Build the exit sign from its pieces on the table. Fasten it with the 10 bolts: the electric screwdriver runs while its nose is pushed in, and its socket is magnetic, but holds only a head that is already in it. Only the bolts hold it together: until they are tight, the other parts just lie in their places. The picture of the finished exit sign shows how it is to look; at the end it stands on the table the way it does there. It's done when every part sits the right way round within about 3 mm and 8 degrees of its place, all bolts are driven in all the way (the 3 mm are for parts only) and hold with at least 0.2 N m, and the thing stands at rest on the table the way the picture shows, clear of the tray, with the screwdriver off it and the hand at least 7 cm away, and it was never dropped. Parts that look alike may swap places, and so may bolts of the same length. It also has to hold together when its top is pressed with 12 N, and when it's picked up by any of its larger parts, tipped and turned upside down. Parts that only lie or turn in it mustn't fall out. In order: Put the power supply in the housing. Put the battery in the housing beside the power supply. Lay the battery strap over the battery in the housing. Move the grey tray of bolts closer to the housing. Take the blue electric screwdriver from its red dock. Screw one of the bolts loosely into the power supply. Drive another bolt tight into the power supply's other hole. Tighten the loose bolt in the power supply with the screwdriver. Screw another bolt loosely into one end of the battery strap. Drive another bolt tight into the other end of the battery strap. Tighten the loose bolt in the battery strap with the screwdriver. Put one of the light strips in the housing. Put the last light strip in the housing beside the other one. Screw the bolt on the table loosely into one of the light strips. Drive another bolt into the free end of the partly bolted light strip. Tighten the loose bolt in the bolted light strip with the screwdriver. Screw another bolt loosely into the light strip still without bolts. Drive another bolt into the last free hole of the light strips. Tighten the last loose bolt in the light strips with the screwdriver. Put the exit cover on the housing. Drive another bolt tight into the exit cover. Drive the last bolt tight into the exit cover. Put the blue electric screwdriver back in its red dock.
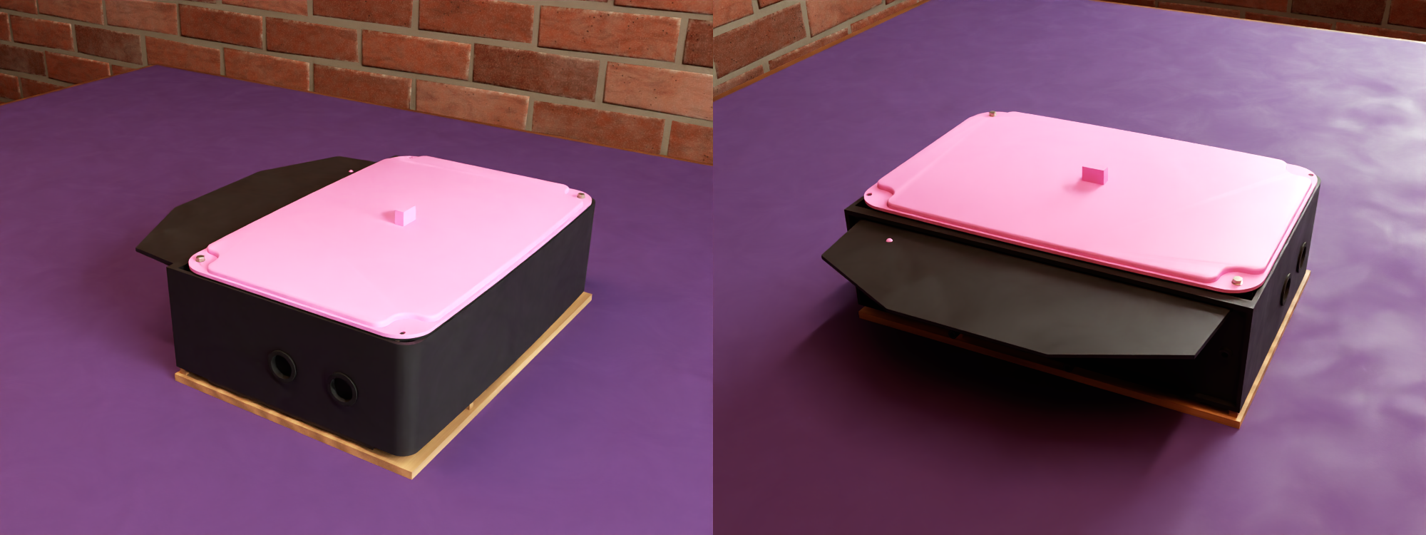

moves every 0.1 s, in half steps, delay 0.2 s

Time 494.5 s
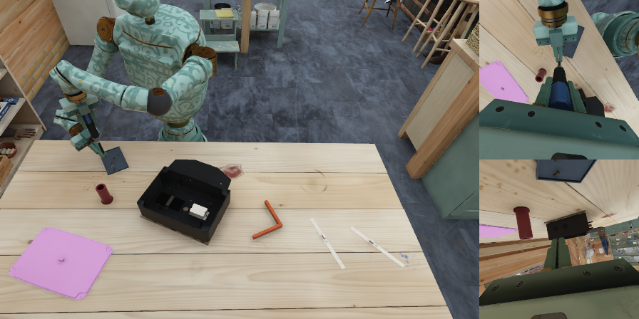C549 R368738459572551452556500583002e324725557 L367696458500600501580499560027e438656449

L502502501500512500500
L500502500500528500500
L499500502500536500500
L499500502500538500500
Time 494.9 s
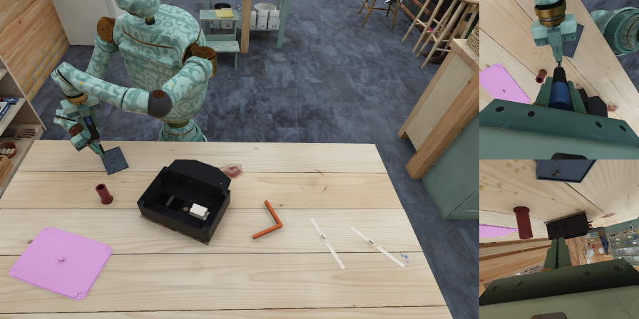C549 R368738459572551452556500583002e324725557 L367697458500600501586499551027e438658449

R502496501 L501500503500540500500
L501500503500540500500
L499502502500538500500
R500496500499500497500 L499502502500538500500
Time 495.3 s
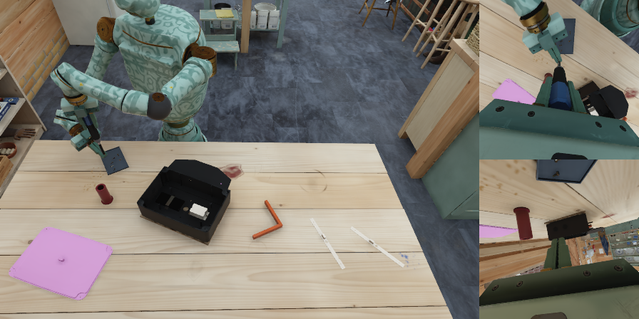C549 R368738459571551452556500583002e324725557 L367697458500600501597499524027e437661449

L502502501500516500500
L502502501500482500500e502504501
L503502499500464500500
L504502502500460500500
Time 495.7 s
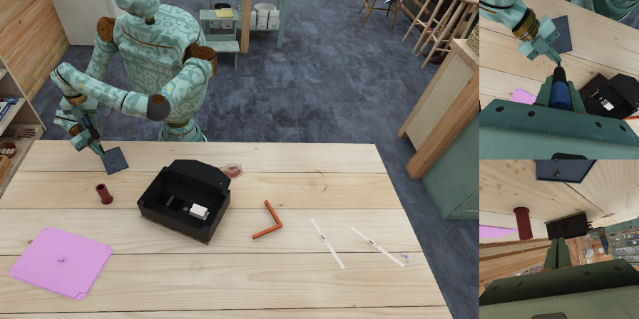C549 R368738459572550452556500583002e324724556 L367697458500600501598499518027e436662449

L504502502500460500500
L502500501500460500500
L502500501500460500500
L502500501500460500500
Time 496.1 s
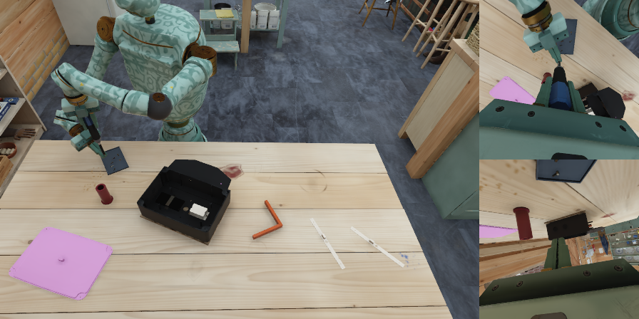C549 R368738459572550452556499583002e324724557 L367697458500600501589499546027e438659449

L502500501500460500500
L502500501501462498500
L504500502500462500500
L503500504500460500500
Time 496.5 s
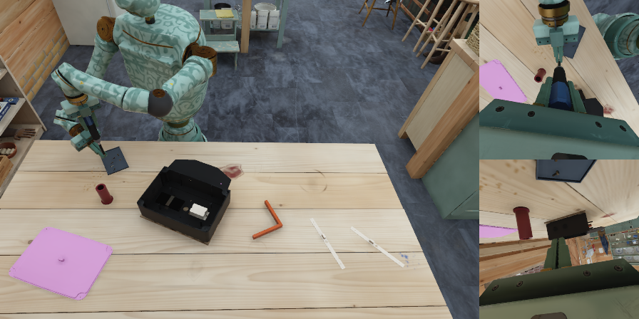C549 R368738459572550452556500583002e324724556 L367697458500600501574499567027e438656449

L503500504501460498500e500492500
L501500503501462498500
L501500503500462500500
L503500504500462500500
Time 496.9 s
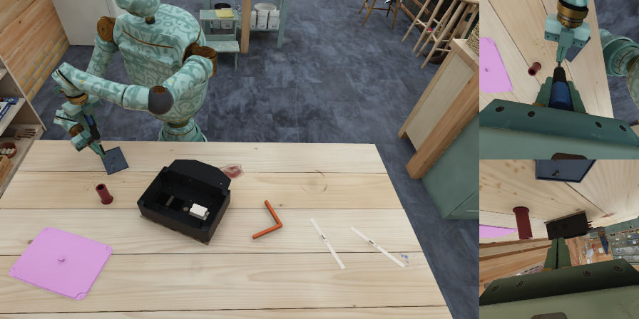C549 R368738459572550452556500583001e324725557 L367697458500600501550499586027e439653448

L503500504500474500500
L502500501
hold
hold
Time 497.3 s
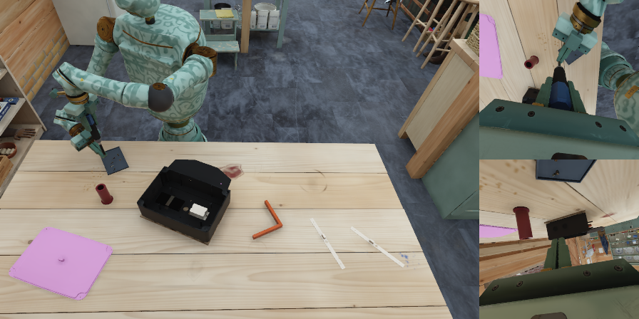C549 R368738459572550452556500583002e324724556 L368697458500600501533500594027e440651448

hold
L501500503
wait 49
R501498503500500500515
R501498503500500500507
R500498500
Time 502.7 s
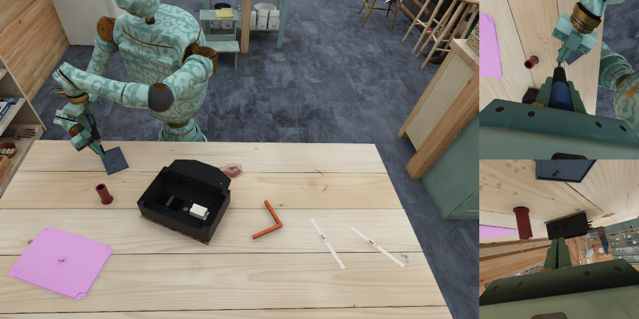C549 R368738459572550452556500583002e324724557 L368697458500600501533499594027e440651448

hold
hold
R501500503 L500488500
L502480501500498500500
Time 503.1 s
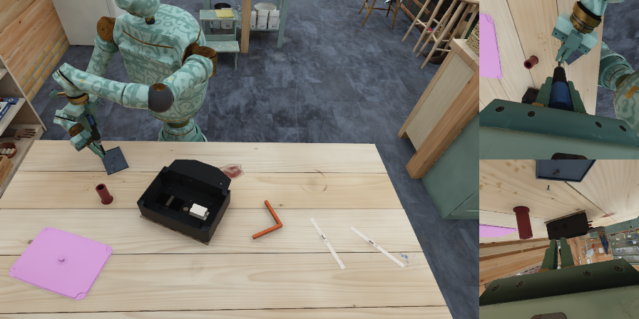C549 R368738459572550452556500583008e324724556 L368698458500600501533499594027e440651448

R492494507 L521478495500490500500
R482486514499500502500e492498512 L546482485500480500500
R476488522495496515500 L569490474500470500500
R474494530489492532500 L586500466500462500500
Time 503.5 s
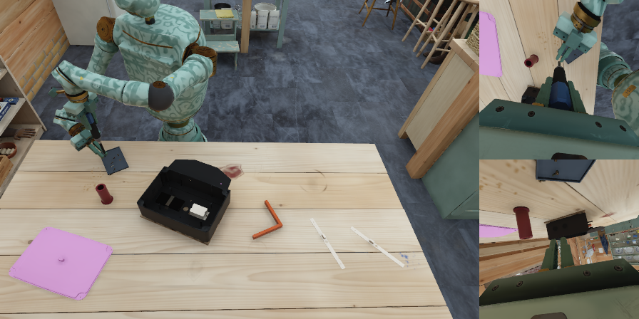C549 R366737460572550452556500583008e323724558 L371695457500600501528499596027e445648447

R481508531484486546500 L595506465501456498500
R492520525483480556500 L597506465501456498500
R498524521486476560500 L597506465500456500500e596502496
R501524521488474561500e494492490 L595504465500456500500
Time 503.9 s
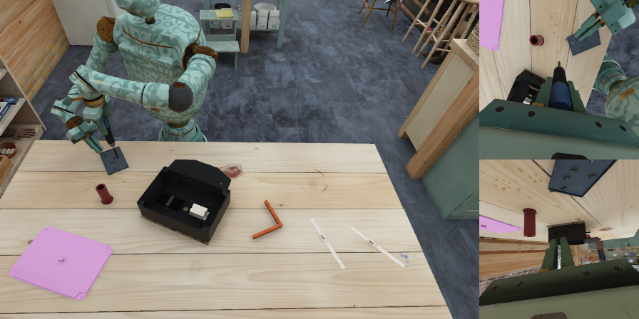C549 R362738466560564452546521586008e318722561 L390695449500600501499499600027e465646443

R501524521491472560500 L597504465499456497500
R498526521493470559500 L597508465499456497500
R497522521499468557500 L598506464500456500500
R497522523503466557500 L601510467500456500500
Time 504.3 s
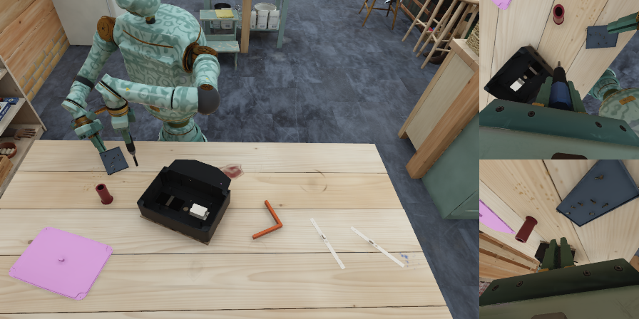C549 R362743470535582456512543590008e316720558 L411697441500600500467500594027e486647444

R497520523506464556500 L598520468500456500500
R498520521508464555500 L592532472501458498500
R498522521514462554500 L572554475499468497500
R497522523519462552500 L549574482498478499500
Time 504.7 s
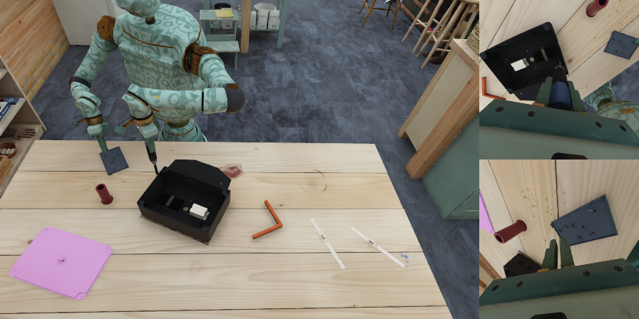C549 R361749476504594465465534587008e317717551 L435702433500600501435499576027e505651451

R496534522520466545500 L524574492500488500500
R497548519518470540500 L507558499
R500548513513482524500 L502530501
R501536507505494509500 L501508503
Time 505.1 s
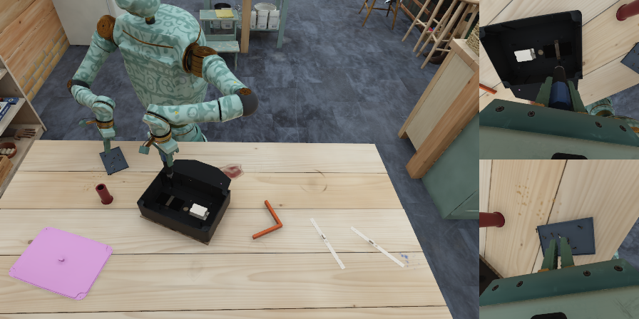C549 R360756480481595475439508578008e321716543 L441716430500600500427500568027e510658453

R501520503 L499498502
R502506501500500500500
hold
hold
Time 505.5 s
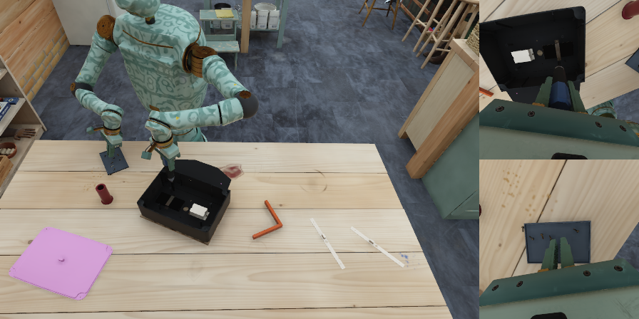C549 R361762481474594477434500575008e323717543 L442719430500600500427500569027e510658453

hold
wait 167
R499496502
R502478501500492500500 L502490501
R504462497500482500500 L502482501
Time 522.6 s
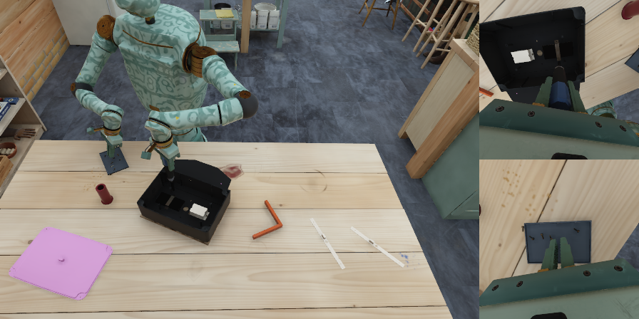C549 R361762481475594477434500575008e322717543 L441719430500600500427500569027e510658453

R508468488500460500500 L505464498
R512484481500436500500 L512446495
R516492477500424500500 L534438490500504500500
R520496478500422500500 L558440486500508500500
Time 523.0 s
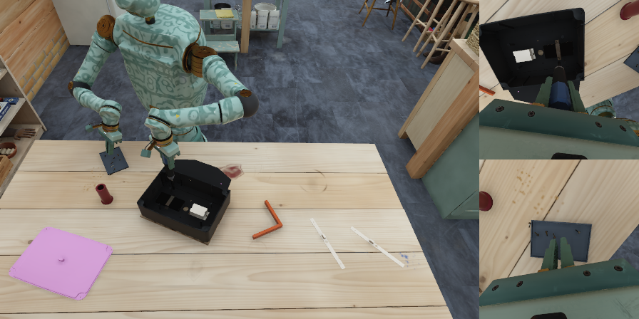C549 R362756479480594472419500558008e319714542 L442714429500600500427500569027e511656453

R520496478500424500500 L571444482500508500500
R518496478500424500500 L574446481501508498500
R516498481501422498500 L562454484501508498500
R515498483501422498500 L545466486500506500500
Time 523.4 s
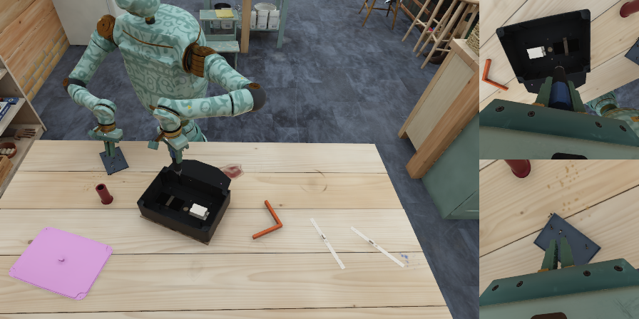C549 R366756473501594467400499496008e315710542 L457700425500600501431499573027e520654460

R515496483498424499500 L524480492
R515496483498424499500
R514496485500422500500
R514496485500422500500
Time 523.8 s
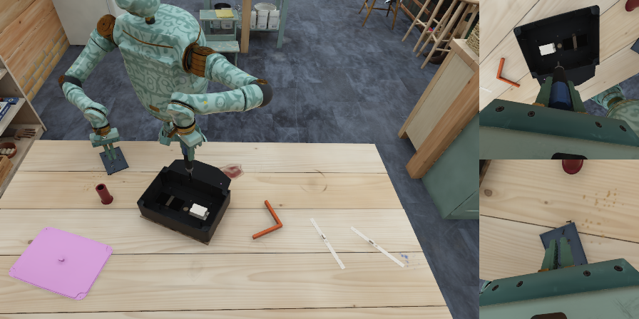C549 R369755469519594473419500441008e313706540 L463695423500600501433499575027e523653462

R516496486500422500500
R515496487500422500500e525494468 L501496503
R512496488498424499500
R511498487498424499500
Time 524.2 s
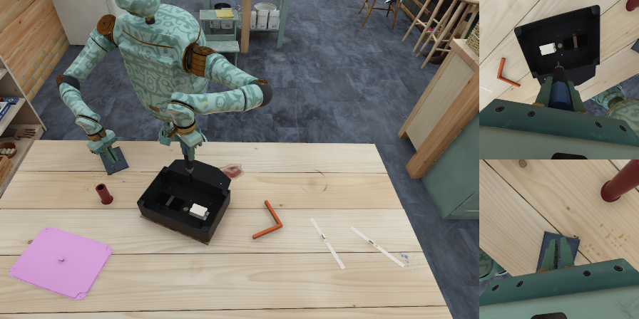C549 R372755466530595487459500409008e317704532 L463695423500600501433499575027e523653462

R509496487500422500500
R509498487500424500500
R509516487500430500500
R505536489499438502500
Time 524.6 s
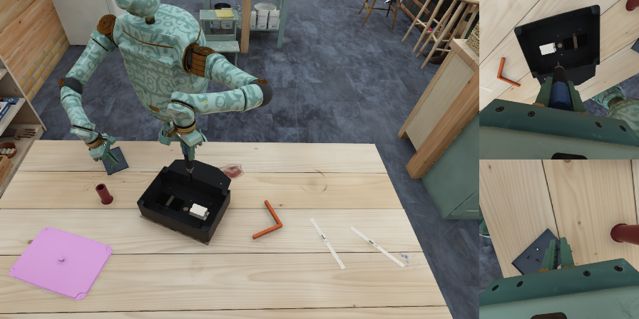C549 R374755462532594509523501403008e325701523 L463695423500600501433499575027e523653462

R503540495497460501500
R500534500
R499520502
hold
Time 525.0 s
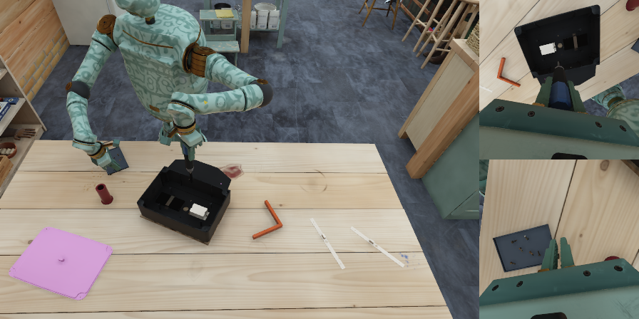C549 R375762460528594518552501415008e334702518 L463695423500600501433499575027e523653462

hold
hold
hold
hold
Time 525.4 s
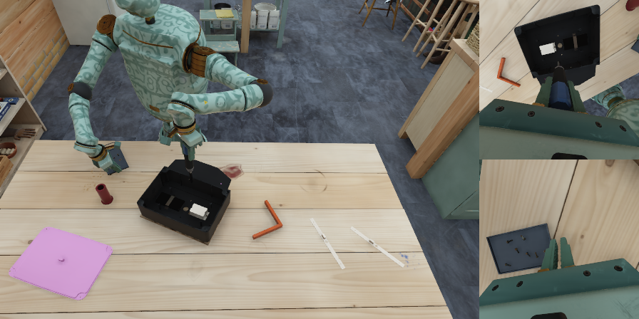C549 R375763460528594517551500414008e334702519 L463695423500600501433499575027e523653462

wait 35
R499504502
R499512502
R499520502
R498526504
R495524506
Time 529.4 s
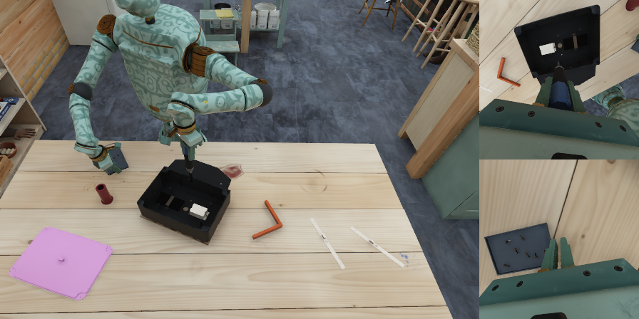C549 R375767461528594517551500414008e335703519 L463695423500600501433499575027e523653462

R496512509
R494502513
R494498513
R492498516
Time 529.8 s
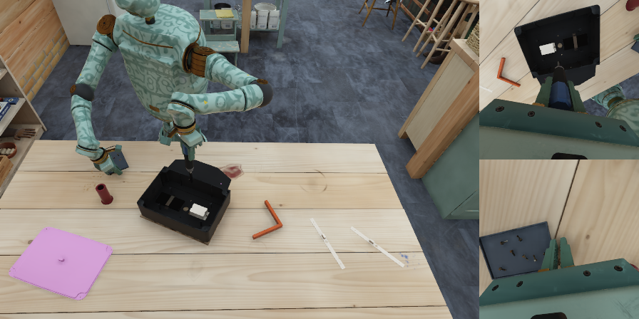C549 R374769462528594517551500414007e335705520 L463695423500600501433499575027e523653462

R491500518
R490496515
R493488510
R490480497502508501500
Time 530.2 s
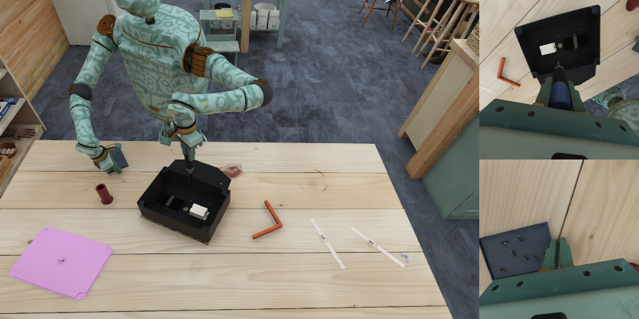C549 R373769464529594517551499414007e332706522 L463695423500600501433499575027e523653462

R481476484502524501500
R476480477502532501500
R479486479500528500500 L500498500
R485490486500520500500
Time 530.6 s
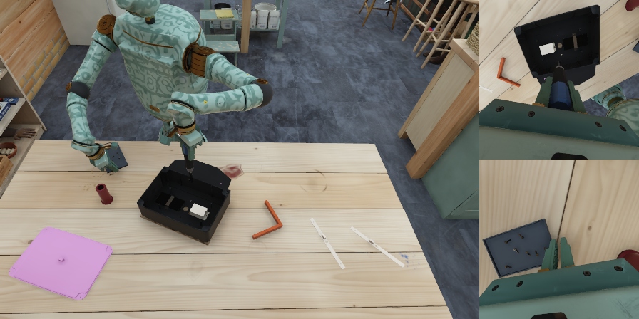C549 R369765461530594513538501408008e329704522 L463695423500600501433499575027e523653462

R494496495
hold
hold
hold
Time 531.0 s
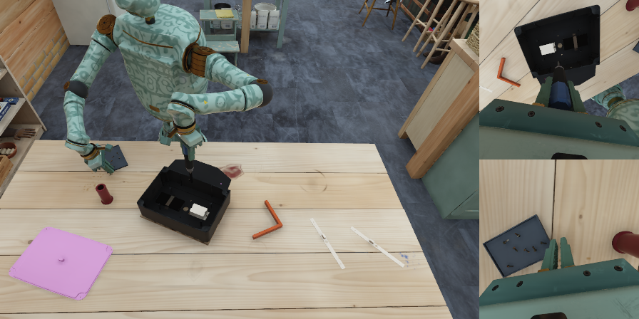C549 R367764459531594510530501405008e328703522 L463695423500600501433499575027e523653462

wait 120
R499506502
R497516501500498500500
R497522501500496500500
R497524501500496500500
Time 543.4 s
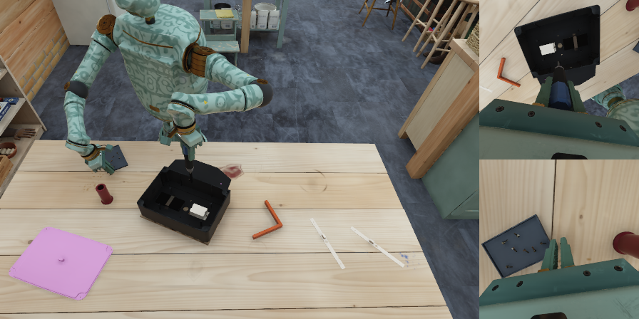C549 R367766459531594511531501405008e329704522 L463695423500600501433499575027e523653462

R497518501
R500512500
hold
hold
